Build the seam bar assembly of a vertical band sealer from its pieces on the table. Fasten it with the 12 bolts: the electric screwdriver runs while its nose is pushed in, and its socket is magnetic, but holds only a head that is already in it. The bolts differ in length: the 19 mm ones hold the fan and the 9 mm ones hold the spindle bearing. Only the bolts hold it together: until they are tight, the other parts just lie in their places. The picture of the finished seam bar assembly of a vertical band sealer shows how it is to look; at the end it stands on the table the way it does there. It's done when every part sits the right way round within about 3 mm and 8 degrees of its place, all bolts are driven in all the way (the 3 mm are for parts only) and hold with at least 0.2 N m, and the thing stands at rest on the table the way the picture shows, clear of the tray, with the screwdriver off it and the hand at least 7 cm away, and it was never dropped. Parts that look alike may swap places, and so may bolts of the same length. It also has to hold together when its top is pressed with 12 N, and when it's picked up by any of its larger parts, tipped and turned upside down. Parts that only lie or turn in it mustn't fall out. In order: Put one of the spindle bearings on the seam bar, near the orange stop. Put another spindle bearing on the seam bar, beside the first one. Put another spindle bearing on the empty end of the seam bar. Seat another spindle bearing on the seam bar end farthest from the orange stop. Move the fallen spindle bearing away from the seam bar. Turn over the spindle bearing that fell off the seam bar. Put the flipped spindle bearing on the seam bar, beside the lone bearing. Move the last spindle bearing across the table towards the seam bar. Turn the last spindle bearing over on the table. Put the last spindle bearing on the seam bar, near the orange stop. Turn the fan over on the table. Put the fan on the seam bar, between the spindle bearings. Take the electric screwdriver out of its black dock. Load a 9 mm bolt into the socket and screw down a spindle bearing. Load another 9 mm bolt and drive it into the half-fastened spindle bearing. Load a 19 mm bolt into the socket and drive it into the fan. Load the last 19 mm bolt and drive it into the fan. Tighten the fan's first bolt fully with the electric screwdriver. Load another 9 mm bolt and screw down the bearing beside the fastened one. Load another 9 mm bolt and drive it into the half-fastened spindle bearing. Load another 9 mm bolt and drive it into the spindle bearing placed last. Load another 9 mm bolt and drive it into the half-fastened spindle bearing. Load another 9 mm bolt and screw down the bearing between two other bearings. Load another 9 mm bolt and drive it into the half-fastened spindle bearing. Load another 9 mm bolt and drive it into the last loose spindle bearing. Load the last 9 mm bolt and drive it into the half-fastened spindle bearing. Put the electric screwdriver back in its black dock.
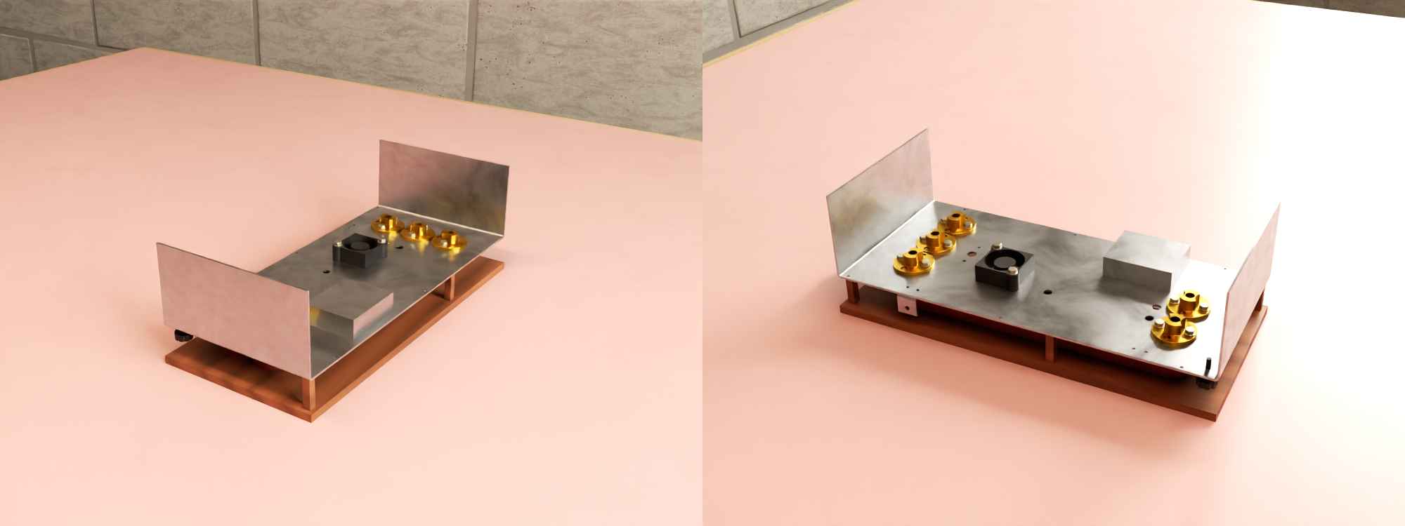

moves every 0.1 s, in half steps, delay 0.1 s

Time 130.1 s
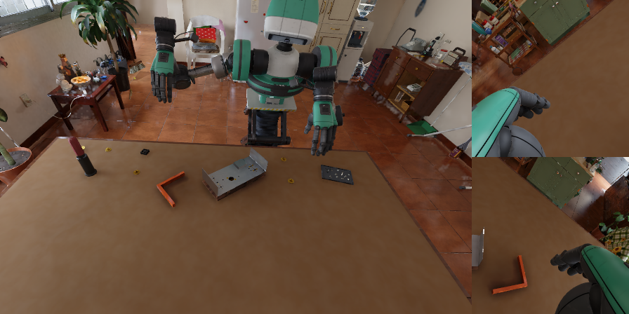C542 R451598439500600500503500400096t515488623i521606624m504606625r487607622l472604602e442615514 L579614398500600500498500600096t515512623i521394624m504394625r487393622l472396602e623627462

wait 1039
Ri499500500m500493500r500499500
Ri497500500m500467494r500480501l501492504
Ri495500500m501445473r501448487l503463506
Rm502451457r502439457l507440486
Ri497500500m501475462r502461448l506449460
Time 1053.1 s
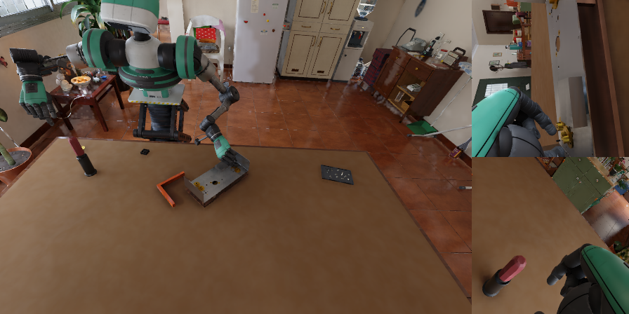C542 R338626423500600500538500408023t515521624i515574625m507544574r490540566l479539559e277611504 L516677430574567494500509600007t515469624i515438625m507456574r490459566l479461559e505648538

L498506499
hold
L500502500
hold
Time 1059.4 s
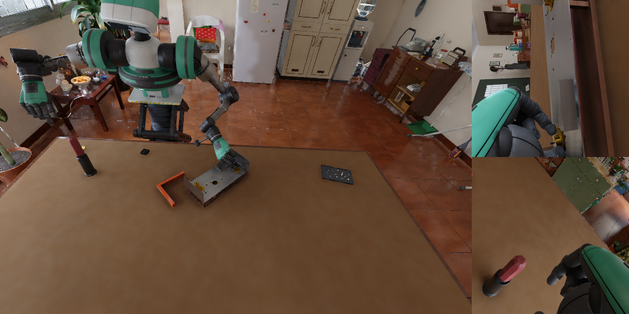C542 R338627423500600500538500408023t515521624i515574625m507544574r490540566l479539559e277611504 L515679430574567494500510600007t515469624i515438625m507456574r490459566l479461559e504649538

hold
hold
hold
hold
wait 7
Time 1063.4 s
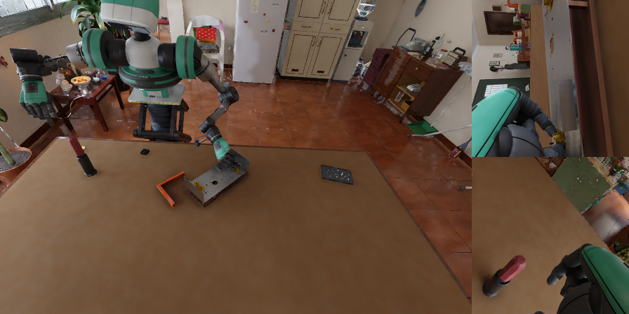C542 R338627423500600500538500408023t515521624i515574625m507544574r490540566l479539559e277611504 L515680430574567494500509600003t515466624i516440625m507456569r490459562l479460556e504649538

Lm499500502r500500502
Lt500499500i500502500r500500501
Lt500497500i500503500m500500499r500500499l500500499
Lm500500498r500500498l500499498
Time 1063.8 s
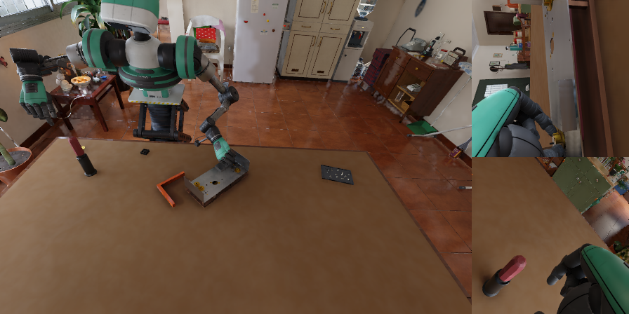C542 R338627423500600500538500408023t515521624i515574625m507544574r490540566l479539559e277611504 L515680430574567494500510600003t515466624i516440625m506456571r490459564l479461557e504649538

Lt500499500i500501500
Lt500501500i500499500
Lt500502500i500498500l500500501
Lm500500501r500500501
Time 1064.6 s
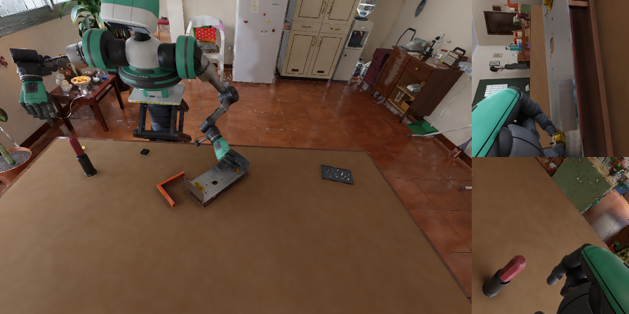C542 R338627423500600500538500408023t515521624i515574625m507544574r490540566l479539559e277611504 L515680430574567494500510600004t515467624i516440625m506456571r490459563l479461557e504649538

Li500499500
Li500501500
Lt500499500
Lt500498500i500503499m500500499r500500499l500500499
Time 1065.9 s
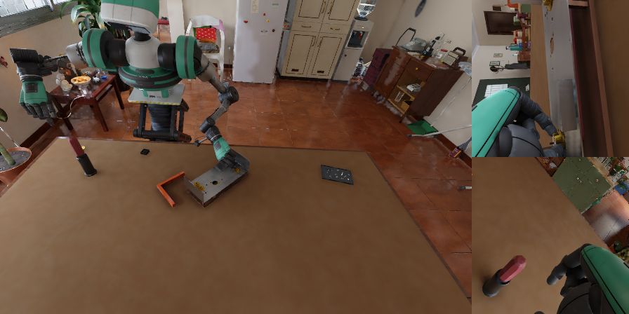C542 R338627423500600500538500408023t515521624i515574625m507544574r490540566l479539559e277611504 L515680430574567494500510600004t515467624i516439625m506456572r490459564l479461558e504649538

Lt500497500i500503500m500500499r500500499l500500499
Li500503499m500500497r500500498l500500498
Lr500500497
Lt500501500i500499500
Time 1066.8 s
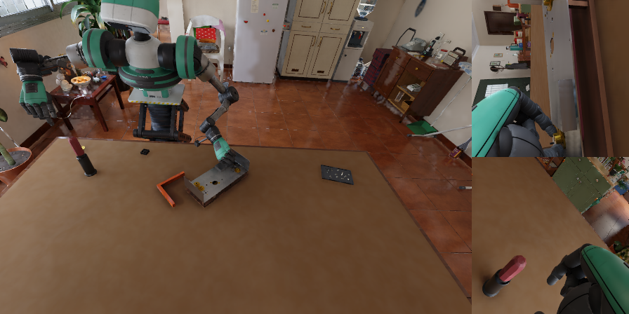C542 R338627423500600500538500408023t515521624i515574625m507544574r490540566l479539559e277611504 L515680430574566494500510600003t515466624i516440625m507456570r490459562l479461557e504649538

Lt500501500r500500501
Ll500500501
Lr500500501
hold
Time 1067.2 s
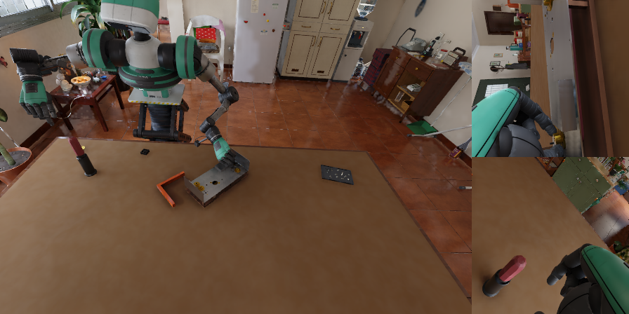C542 R338627423500600500538500408023t515521624i515574625m507544574r490540566l479539559e277611504 L515680430574567494500510600004t515467624i516439625m507456572r490459564l479461558e504649538

Lt500499500i500501500
Lt500498500i500502499m500500499r500500499l500500499
Lm500500498r500500498
Li500501500m500500499r500500499
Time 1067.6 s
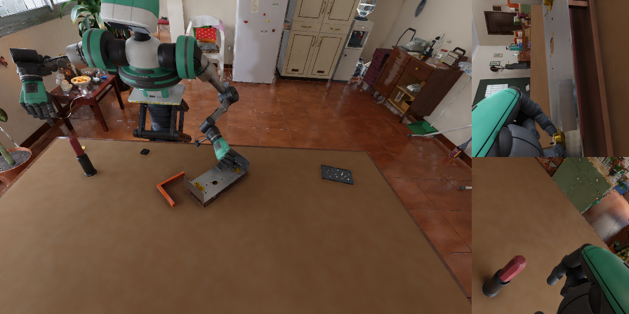C542 R338627423500600500538500408023t515521624i515574625m507544574r490540566l479539559e277611504 L515680430574567494500510600003t515467624i516440625m507456572r490459564l479461558e504649538

Lt501502501i500498501m500500501r500500501l500500501
L501496503t500504501i499496501m499500503r500500503l500500502
L501494503t500505501i499495501m499500503l500500502
L500490500t500503500m500500502
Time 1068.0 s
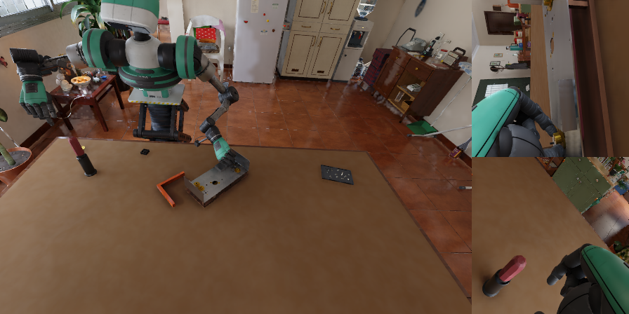C542 R338627423500600500538500408023t515521624i515574625m507544574r490540566l479539559e277611504 L515679430574567494500510600005t515468624i516439625m506456572r490459564l479461558e504649539

L501488498
L501486498
L500490500
L500492500
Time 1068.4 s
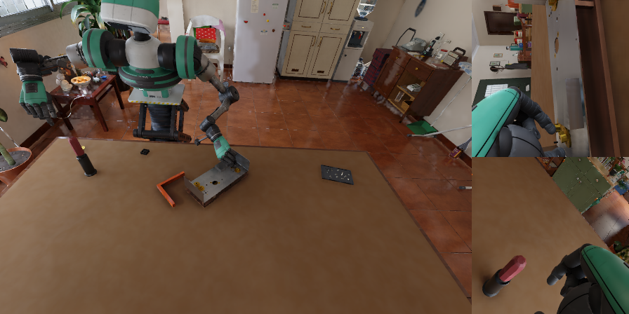C542 R338627423500600500538500408023t515521624i515574625m507544574r490540566l479539559e277611504 L515677430574567494500509600010t515470624i515436626m506456574r490459566l479461559e504648538

hold
hold
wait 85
Lt500502500i500499499
Lt500505500i500495499
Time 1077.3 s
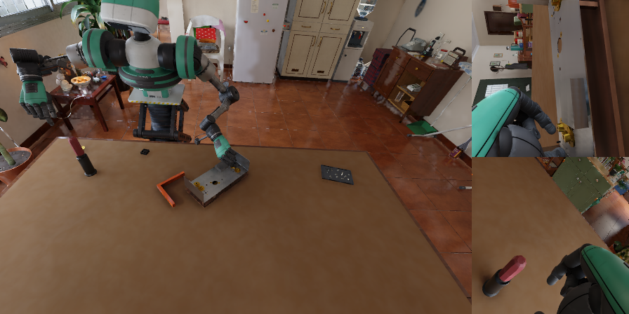C542 R338627423500600500538500408023t515521624i515574625m507544574r490540566l479539559e277611504 L515677430574567494500510600010t515470624i515436626m506456574r490459566l479461559e504648538

Li500495500
hold
Lt500503500i500498500
Lt500508500i500493500
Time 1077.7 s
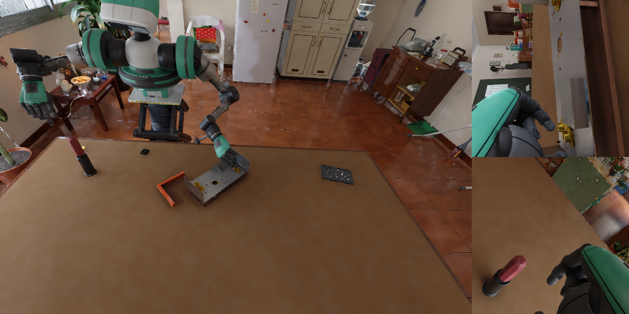C542 R338627423500600500538500408023t515521624i515574625m507544574r490540566l479539559e277611504 L515677430574567494500510600017t515475624i515431625m506456574r490459566l479461559e504648538

Li500493500
hold
Li500498500
Lt500502500
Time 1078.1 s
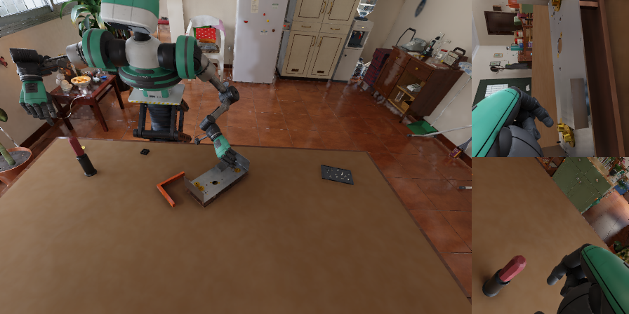C542 R338627423500600500538500408023t515521624i515574625m507544574r490540566l479539559e277611504 L515677430574567494500510600027t515482624i515424625m506456574r490459566l479461559e504648538

L500500500t500502500
L497500491506500494500
L493502481514500490500t500503500
L493504478514502490500t500501500
L494510484512502493500
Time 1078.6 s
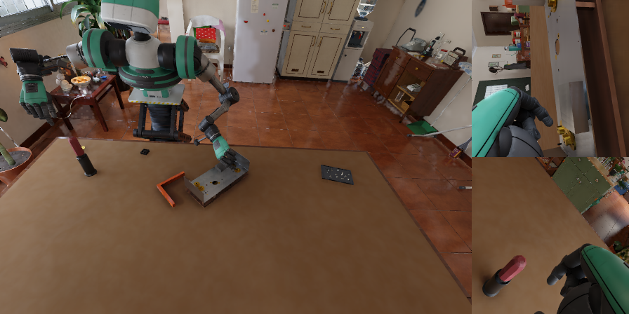C542 R338626423500600500538500408023t515521624i515574625m507544574r490540566l479539559e277611504 L515677428576564497500505600029t515483624i515423625m506456574r490459566l479461559e504649535

L497514493
L499516497
hold
hold
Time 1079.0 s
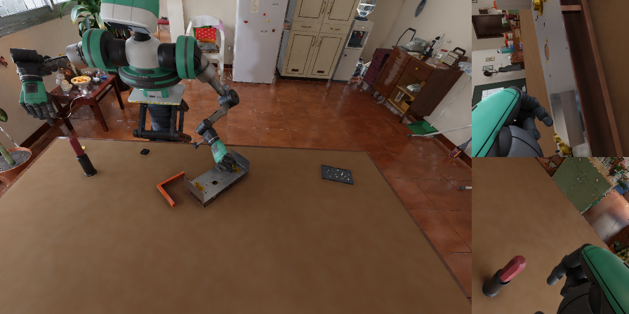C542 R338627423500600500538500408023t515521624i515574625m507544574r490540566l479539559e277611504 L514679426578562499501500600029t515484624i515423625m506456574r490459566l479461559e504650531

hold
L500500500
hold
L500500500
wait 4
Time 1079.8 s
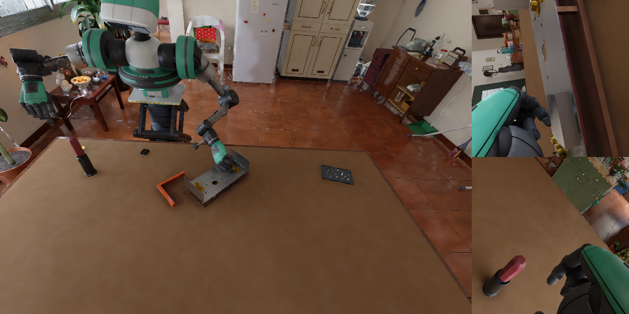C542 R338627423500600500538500408023t515521624i515574625m507544574r490540566l479539559e277611504 L514680426578562499501500600029t515484624i515423625m506456574r490459566l479461559e504650531

hold
hold
hold
hold
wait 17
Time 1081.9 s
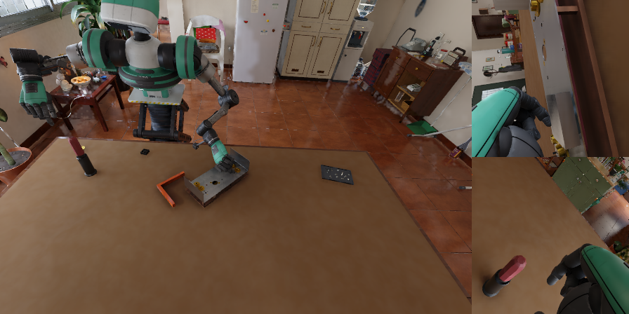C542 R338627423500600500538500408023t515521624i515574625m507544574r490540566l479539559e277611504 L514680426578562499501500600029t515484624i515423625m506456574r490459566l479461559e504650531

hold
hold
hold
hold
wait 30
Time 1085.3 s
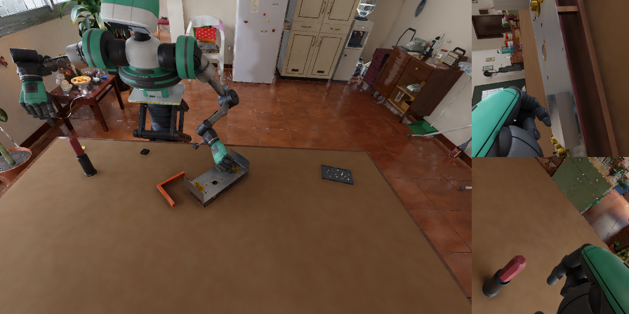C542 R338627423500600500538500408023t515521624i515574625m507544574r490540566l479539559e277611504 L514680426578562499501500600029t515484624i515423625m506456574r490459566l479461559e504650531

hold
hold
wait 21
L499500497
L498498496
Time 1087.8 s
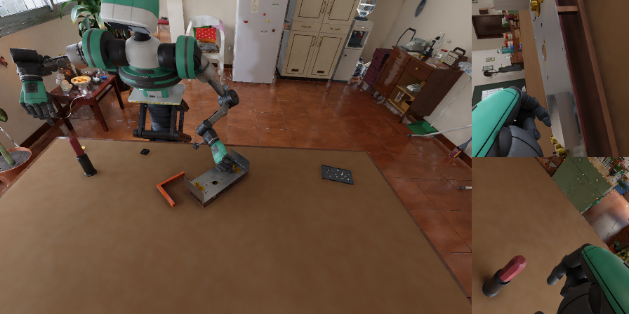C542 R338627423500600500538500408023t515521624i515574625m507544574r490540566l479539559e277611504 L514680426578562499501500600029t515484624i515423625m506456574r490459566l479461559e504650531

hold
L497498498
hold
L498498496
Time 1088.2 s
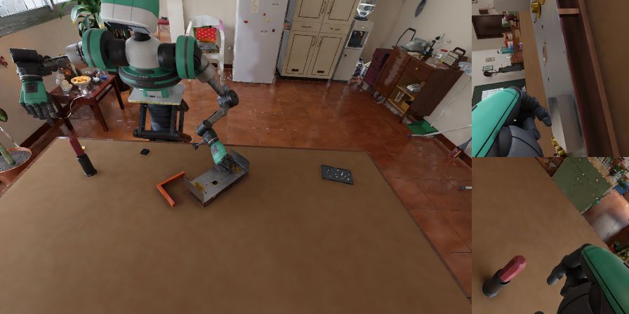C542 R338627423500600500538500408023t515521624i515574625m507544574r490540566l479539559e277611504 L514680425578562499501500600029t515484624i515423625m506456574r490459566l479461559e504650530

hold
L499500497
L498500499
L498500499
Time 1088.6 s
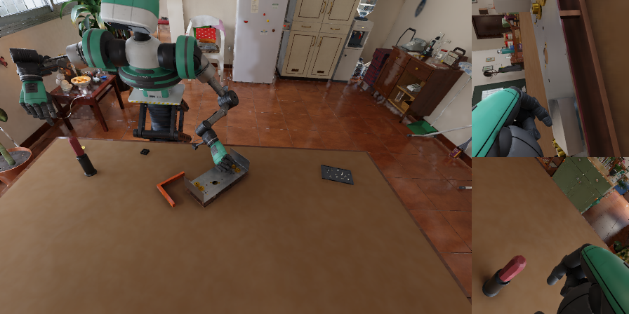C542 R338627423500600500538500408023t515521624i515574625m507544574r490540566l479539559e277611504 L513680425578562499501500600029t515484624i515423625m506456574r490459566l479461559e503651530

hold
hold
hold
hold
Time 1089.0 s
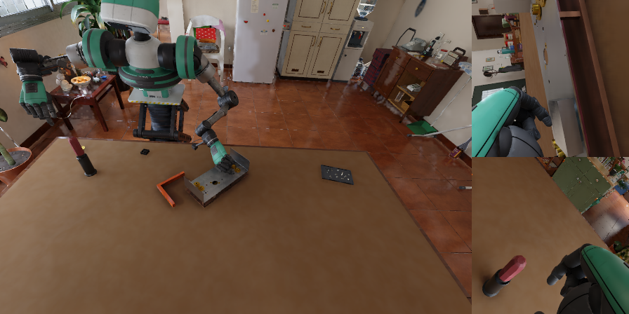C542 R338627423500600500538500408023t515521624i515574625m507544574r490540566l479539559e277611504 L513680425578562499501500600029t515484624i515423625m506456574r490459566l479461559e503651529

hold
hold
hold
hold
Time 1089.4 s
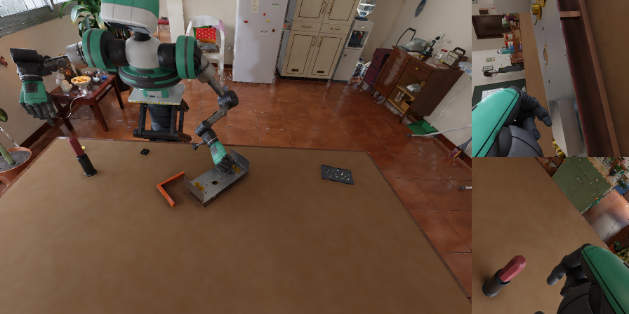C542 R338627423500600500538500408023t515521624i515574625m507544574r490540566l479539559e277611504 L513680425578562499501500600029t515484624i515423625m506456574r490459566l479461559e503651529

hold
hold
hold
hold
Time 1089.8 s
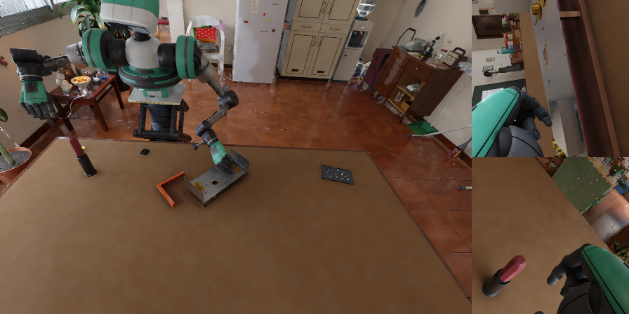C542 R338627423500600500538500408023t515521624i515574625m507544574r490540566l479539559e277611504 L513680425578562499501500600029t515484624i515423625m506456574r490459566l479461559e503651529

hold
hold
hold
hold
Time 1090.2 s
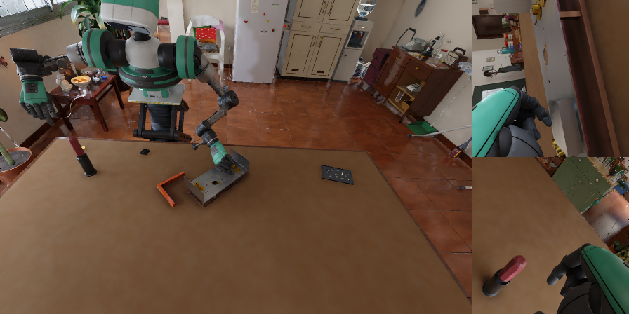C542 R338627423500600500538500408023t515521624i515574625m507544574r490540566l479539559e277611504 L513680425578562499501500600029t515484624i515423625m506456574r490459566l479461559e503651529

hold
hold
hold
hold
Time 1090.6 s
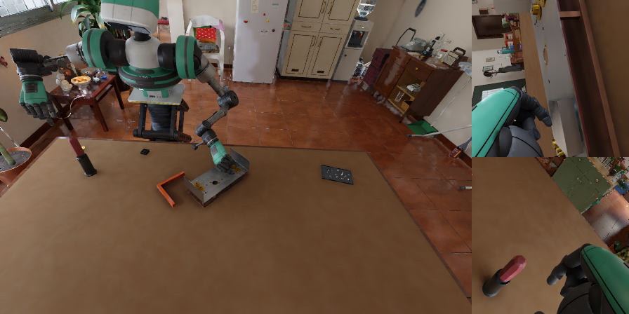C542 R338627423500600500538500408023t515521624i515574625m507544574r490540566l479539559e277611504 L513680425578562499501500600029t515484624i515423625m506456574r490459566l479461559e503651529

hold
hold
hold
hold
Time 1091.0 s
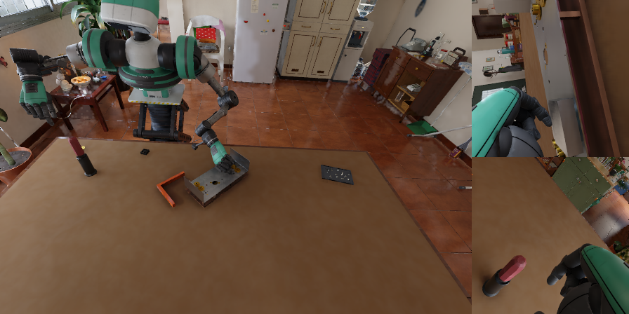C542 R338627423500600500538500408023t515521624i515574625m507544574r490540566l479539559e277611504 L513680425578562499501500600029t515484624i515423625m506456574r490459566l479461559e503651529

hold
hold
hold
hold
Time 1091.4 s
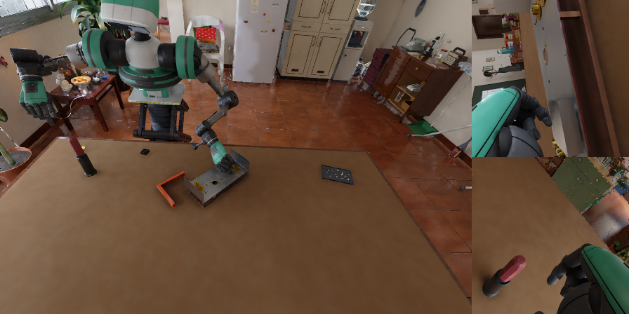C542 R338627423500600500538500408023t515521624i515574625m507544574r490540566l479539559e277611504 L513680425578562499501500600029t515484624i515423625m506456574r490459566l479461559e503651529

hold
hold
hold
hold
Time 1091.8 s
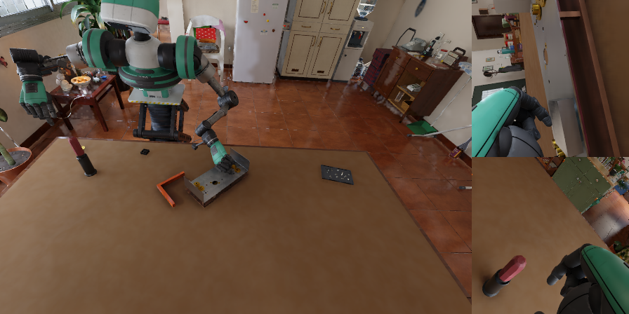C542 R338627423500600500538500408023t515521624i515574625m507544574r490540566l479539559e277611504 L513680425578562499501500600029t515484624i515423625m506456574r490459566l479461559e503651529

hold
hold
hold
hold
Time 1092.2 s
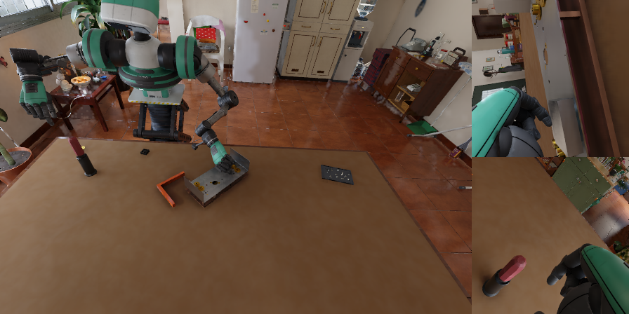C542 R338627423500600500538500408023t515521624i515574625m507544574r490540566l479539559e277611504 L513680425578562499501500600029t515484624i515423625m506456574r490459566l479461559e503651529

hold
hold
hold
hold
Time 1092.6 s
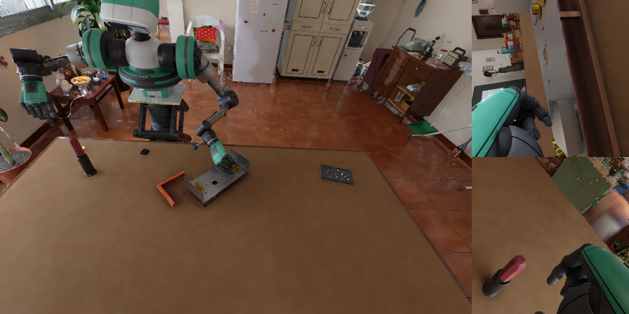C542 R338627423500600500538500408023t515521624i515574625m507544574r490540566l479539559e277611504 L513680425578562499501500600029t515484624i515423625m506456574r490459566l479461559e503651529

hold
hold
hold
hold
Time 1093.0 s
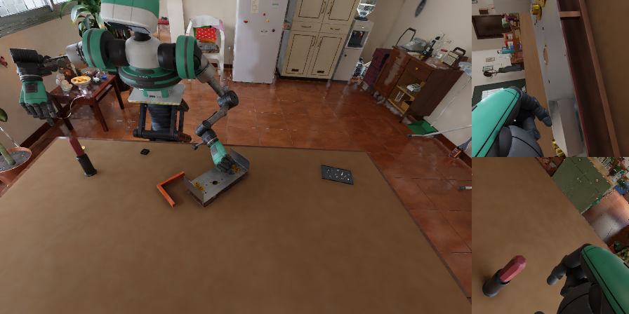C542 R338627423500600500538500408023t515521624i515574625m507544574r490540566l479539559e277611504 L513680425578562499501500600029t515484624i515423625m506456574r490459566l479461559e503651529

hold
hold
hold
hold
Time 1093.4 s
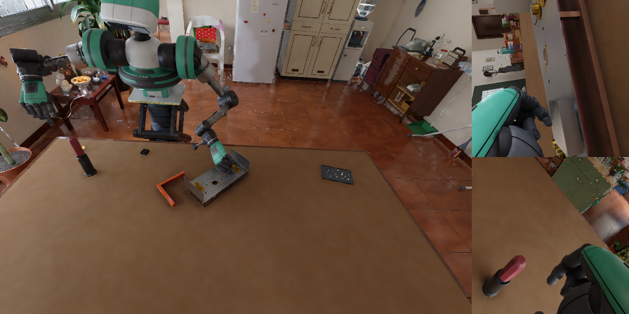C542 R338627423500600500538500408023t515521624i515574625m507544574r490540566l479539559e277611504 L513680425578562499501500600029t515484624i515423625m506456574r490459566l479461559e503651529

hold
hold
hold
hold
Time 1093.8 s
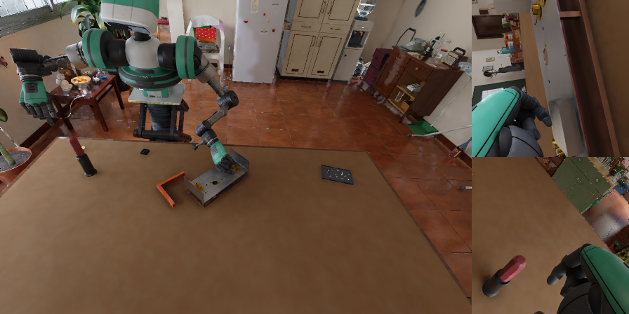C542 R338627423500600500538500408023t515521624i515574625m507544574r490540566l479539559e277611504 L513680425578562499501500600029t515484624i515423625m506456574r490459566l479461559e503651529

hold
hold
hold
hold
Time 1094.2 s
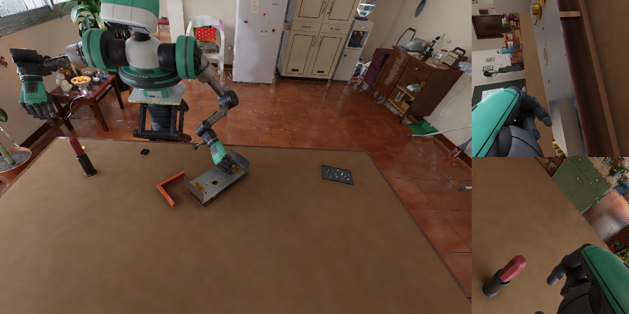C542 R338627423500600500538500408023t515521624i515574625m507544574r490540566l479539559e277611504 L513680425578562499501500600029t515484624i515423625m506456574r490459566l479461559e503651529

hold
hold
hold
hold
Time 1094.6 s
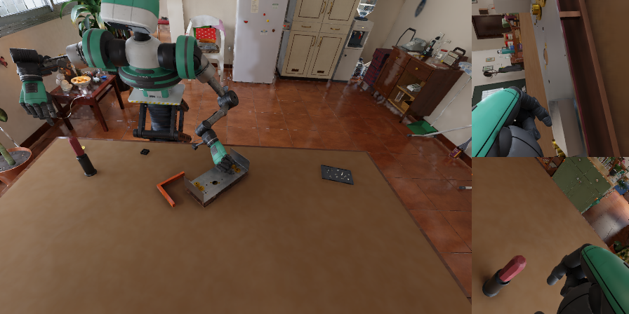C542 R338627423500600500538500408023t515521624i515574625m507544574r490540566l479539559e277611504 L513680425578562499501500600029t515484624i515423625m506456574r490459566l479461559e503651529

hold
hold
L503500499
L504500501
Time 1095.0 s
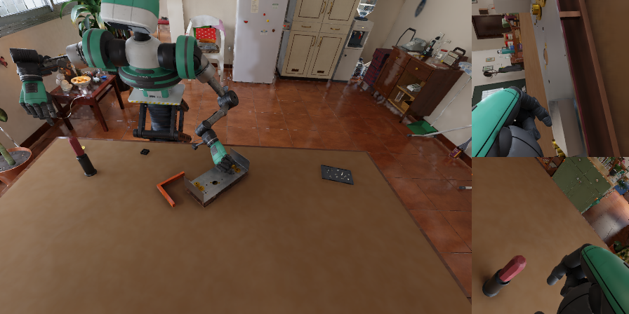C542 R338627423500600500538500408023t515521624i515574625m507544574r490540566l479539559e277611504 L513680425578562499501500600029t515484624i515423625m506456574r490459566l479461559e503651529

L509500501
L509500501e508494498
L508500498
L502500497
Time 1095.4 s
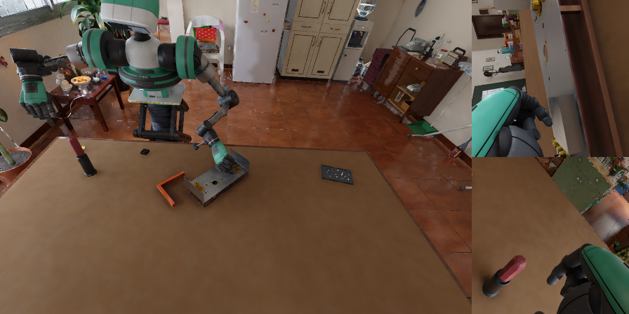C542 R338627423500600500538500408023t515521624i515574625m507544574r490540566l479539559e277611504 L515680425578562499501500600029t515484624i515423625m506456574r490459566l479461559e504650530

hold
L497500498t500499500
hold
L498500499
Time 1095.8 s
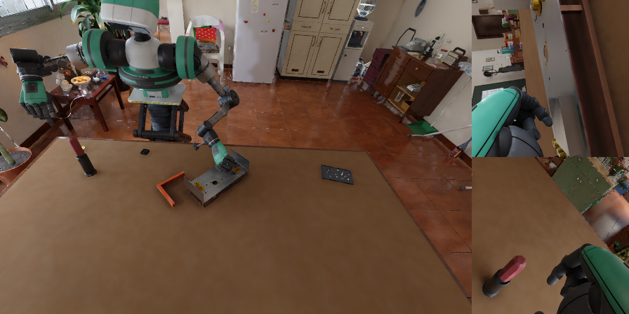C542 R338626423500600500538500408023t515521624i515574625m507544574r490540566l479539559e277611504 L515680424578562499501500600029t515484624i515423625m506456574r490459566l479461559e504650529

L498500499
hold
L498498499
hold
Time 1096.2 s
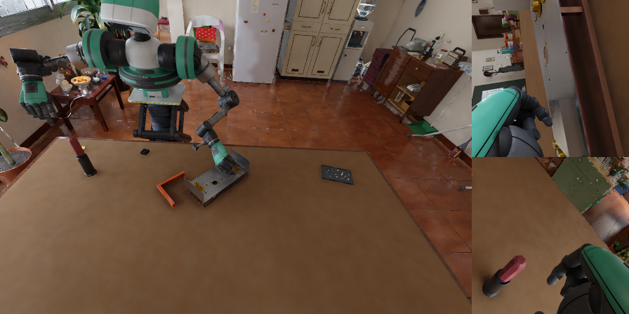C542 R338627423500600500538500408023t515521624i515574625m507544574r490540566l479539559e277611504 L514680424578562499501500600029t515483624i515423625m506456574r490459566l479461559e504650529

hold
L500500500
hold
hold
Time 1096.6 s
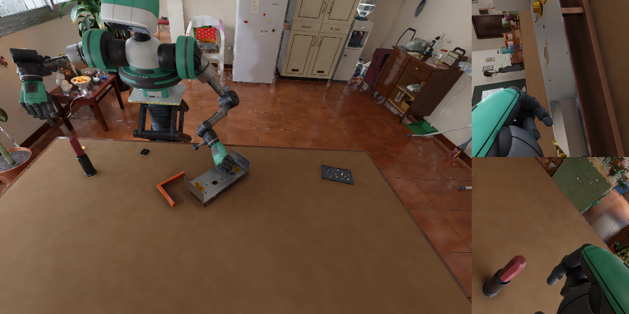C542 R338627423500600500538500408023t515521624i515574625m507544574r490540566l479539559e277611504 L514680424578562499501500600029t515483624i515423625m506456574r490459566l479461559e504650529

hold
hold
hold
hold
hold
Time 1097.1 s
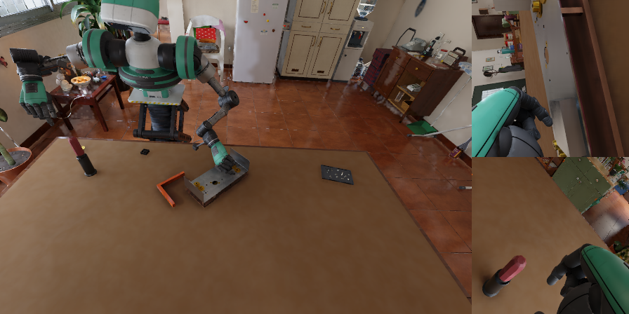C542 R338627423500600500538500408023t515521624i515574625m507544574r490540566l479539559e277611504 L514680424578562499501500600029t515483624i515423625m506456574r490459566l479461559e504650529

hold
hold
hold
hold
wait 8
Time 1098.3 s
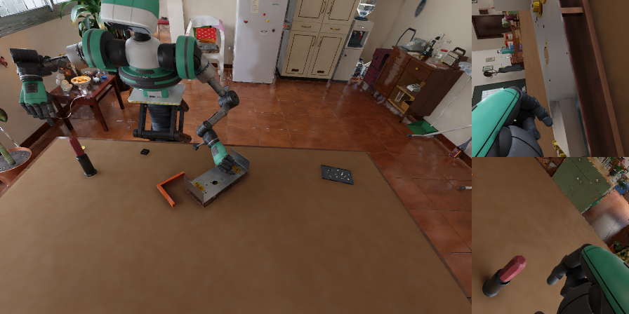C542 R338627423500600500538500408023t515521624i515574625m507544574r490540566l479539559e277611504 L514680424578562499501500600029t515483624i515423625m506456574r490459566l479461559e504650529

hold
hold
hold
hold
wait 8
